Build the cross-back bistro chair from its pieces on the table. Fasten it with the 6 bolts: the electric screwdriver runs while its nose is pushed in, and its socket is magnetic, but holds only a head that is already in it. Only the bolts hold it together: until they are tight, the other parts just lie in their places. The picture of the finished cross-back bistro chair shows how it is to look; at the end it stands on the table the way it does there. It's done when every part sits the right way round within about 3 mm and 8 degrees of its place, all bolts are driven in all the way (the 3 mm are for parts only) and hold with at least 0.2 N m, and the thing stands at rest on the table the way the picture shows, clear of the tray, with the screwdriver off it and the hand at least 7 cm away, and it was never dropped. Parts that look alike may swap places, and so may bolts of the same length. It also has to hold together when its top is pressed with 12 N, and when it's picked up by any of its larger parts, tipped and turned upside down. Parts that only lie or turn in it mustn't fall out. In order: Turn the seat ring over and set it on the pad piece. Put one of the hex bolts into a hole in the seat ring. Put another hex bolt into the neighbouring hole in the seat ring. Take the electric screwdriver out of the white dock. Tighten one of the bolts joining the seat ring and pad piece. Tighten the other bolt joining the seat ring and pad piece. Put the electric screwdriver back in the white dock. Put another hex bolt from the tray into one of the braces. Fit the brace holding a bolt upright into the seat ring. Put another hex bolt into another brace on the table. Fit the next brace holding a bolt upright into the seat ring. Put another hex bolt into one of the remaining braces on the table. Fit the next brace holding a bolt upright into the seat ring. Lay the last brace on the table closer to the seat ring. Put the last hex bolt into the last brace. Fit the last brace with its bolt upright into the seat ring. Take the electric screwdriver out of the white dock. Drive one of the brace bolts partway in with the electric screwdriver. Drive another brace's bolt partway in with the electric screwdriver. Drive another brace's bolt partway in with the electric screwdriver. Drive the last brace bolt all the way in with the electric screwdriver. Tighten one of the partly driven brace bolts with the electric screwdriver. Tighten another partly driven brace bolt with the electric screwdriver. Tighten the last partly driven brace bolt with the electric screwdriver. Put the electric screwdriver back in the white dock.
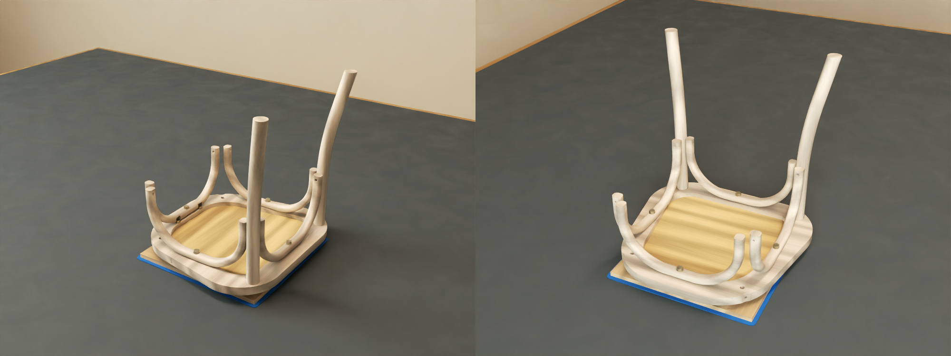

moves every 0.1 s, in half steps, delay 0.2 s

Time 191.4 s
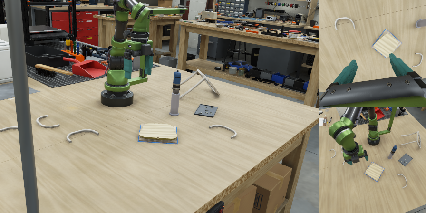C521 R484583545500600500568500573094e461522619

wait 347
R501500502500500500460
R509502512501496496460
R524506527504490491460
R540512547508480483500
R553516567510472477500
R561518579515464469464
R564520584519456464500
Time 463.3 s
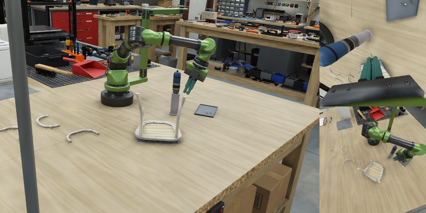C521 R534614595465594503591534476006e479553586

R417498439531468498500
R418500441529470494500e425498489
R419500443528474490500
R419498445527476486500
R421496445523476484500e424500504
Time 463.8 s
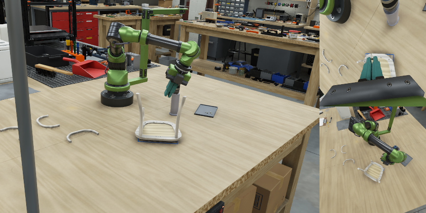C521 R512613579464592519593533513006e459551583

R424498450518480481500e437482519
R430502455514482482500e474434557
R428504455509482479500e507408581
R419506453505484474500e513420579
R413514455501484473500
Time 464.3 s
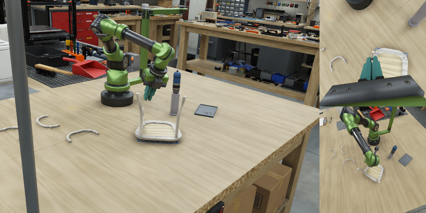C521 R491613565475592530592513536006e442544588

R414524457496484476500
R415532461492484477500
R415540461489484480500
R416544465485486483500
R419546468482486486500
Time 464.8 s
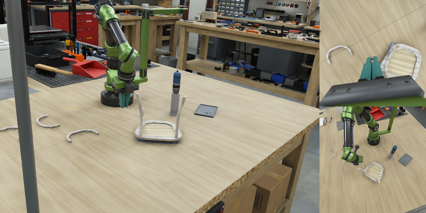C521 R468619553494597525586493550006e443531603

R421550469480488489500
R422554471481488493500
R423556475482488496500e499508488
R426554480483490498500e502510485
R434550485484494500500e500512484
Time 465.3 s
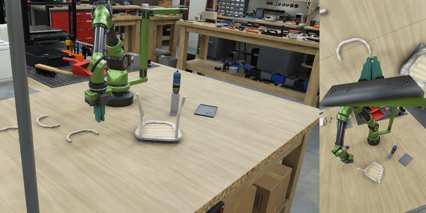C521 R445633545503600509579493561006e441531604

R444546490488494501500e499514482
R460538496492496502500e502514483
R478530502e507510486
R491522505
hold
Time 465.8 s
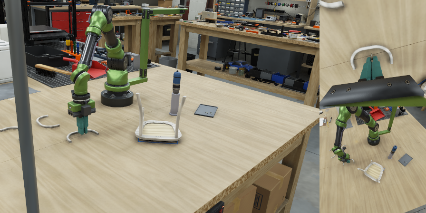C521 R431645542502600498575500566006e441534599

R501502502
hold
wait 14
R498502501
R494504502503500503500e514504492
R492504502505500505500
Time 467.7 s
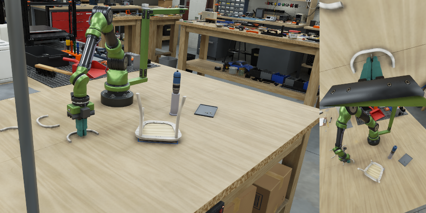C521 R430647542502600498575500566006e441535597

R494500502
R492500502500500500500e506500498
R495500503497500497500
R497500505495500495500e502496506
R497498505495500495500
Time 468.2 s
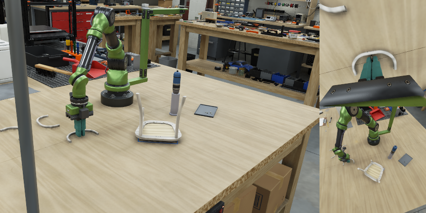C521 R428648543501600500575500566006e444536596

R499498502495500495500
R497500503e499496504
R497500503497500497500
R495500505e504498501
hold
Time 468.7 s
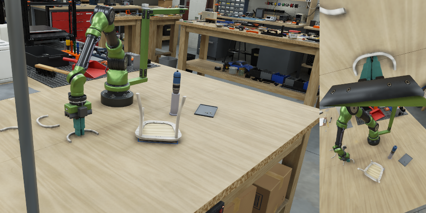C521 R427648544504600495575500566006e443535598

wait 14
R500500500500500500514
R500500500500500500507
hold
hold
hold
hold
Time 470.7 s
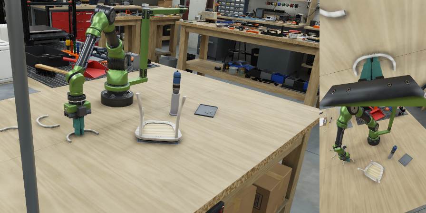C521 R427648545505600495575500566006e444534598

hold
hold
hold
hold
hold
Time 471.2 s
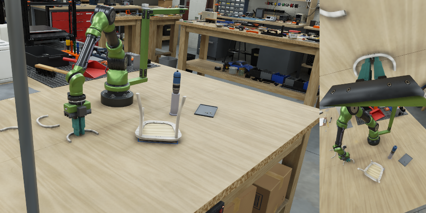C521 R427648545505600495575500566013e444534598

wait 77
R503492495502500501500
R506480492505500505540
R508474492516500512540
R507474494530500521540
R505474495539500531540
R503472497545500536540
R503472497545500538540
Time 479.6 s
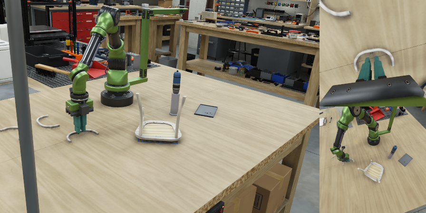C521 R428643543496600507575498566013e450536595

R503474497546500540540
R505472495546498541500
R505468495544498542500
R506472492539498537500
R510478489534500532500
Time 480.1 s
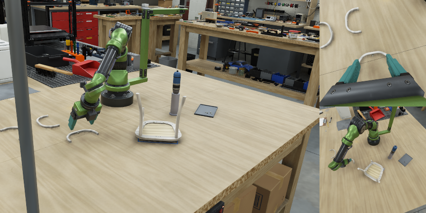C521 R429635542463580546576498565080e465552582

R508498492527500524500
R505520497519498516500
R500530500510498508500
R498530501503500503500
R498520501
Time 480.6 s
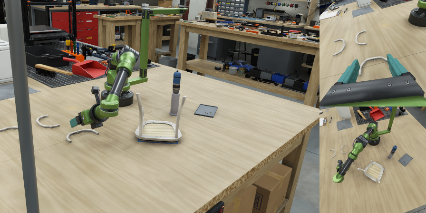C521 R431632539444552564575500566080e472573574

hold
R500502500
hold
hold
hold
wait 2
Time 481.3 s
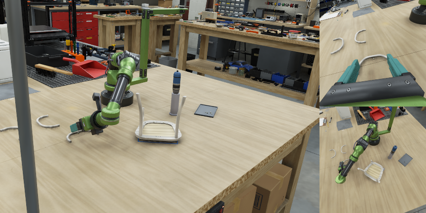C521 R431636539443550565575500566080e472577573

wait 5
R500504500
R500514500
R500526500
R498532499
R498530499
R499524498
R501516498
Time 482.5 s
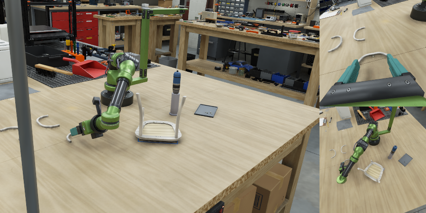C521 R431641539443550565575500566080e471580572

R500510500
R501506502500500500514
hold
hold
hold
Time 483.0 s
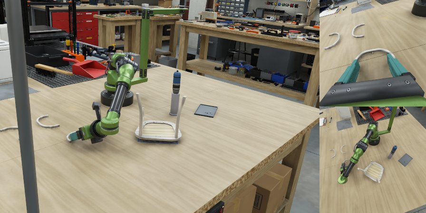C521 R431645539443550565575500566080e471583572

hold
hold
hold
hold
hold
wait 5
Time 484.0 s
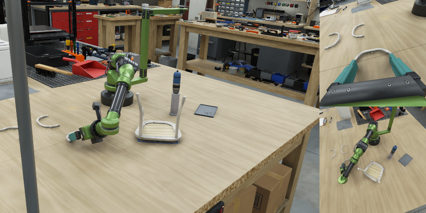C521 R431645539443550565575500566092e471583572

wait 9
R500490500
R500474500
R502452501494498502500
R505432505485496506500
R508418506473496509500
R508408506464496512500
R515408508459494511500
